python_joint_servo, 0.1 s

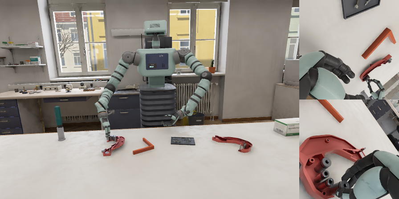R joints 12 33 -8 72 64 -53 -12, 478 -374 48, 2 0 -100, 95 31 2, 11, tips 13 28 104, 17 52 104, 4 51 105. L joints 54 33 -113 76 -97 -41 3, 407 9 109, 32 -88 34, -12 32 94, 32, tips 12 -17 104, 18 -62 105, 3 -61 105. Torso joints 373. Base. Camera 1556 -149 515, -97 5 -22, 6 100 -3
right.servo_j([0.216, 0.581, -0.136, 1.253, 1.122, -0.922, -0.206])
right.gripper.move(0.011)
right.move_thumb(0.013, 0.028, 0.104)
right.move_index(0.017, 0.052, 0.104)
right.move_middle(0.004, 0.051, 0.105)
left.servo_j([0.942, 0.570, -1.964, 1.334, -1.702, -0.720, 0.060])
left.gripper.move(0.032)
left.move_thumb(0.012, -0.017, 0.104)
left.move_index(0.018, -0.062, 0.105)
left.move_middle(0.003, -0.061, 0.105)
torso.move(0.373)
base.move(0.000, 0.000, 0.000)

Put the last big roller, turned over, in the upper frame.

right.servo_j([0.219, 0.574, -0.139, 1.236, 1.119, -0.907, -0.221])
right.gripper.move(0.000)
right.move_thumb(0.014, 0.036, 0.102)
right.move_index(0.017, 0.045, 0.102)
right.move_middle(0.003, 0.048, 0.103)
left.servo_j([0.942, 0.570, -1.964, 1.334, -1.701, -0.720, 0.059])
left.move_index(0.017, -0.062, 0.105)
left.move_middle(0.003, -0.062, 0.105)
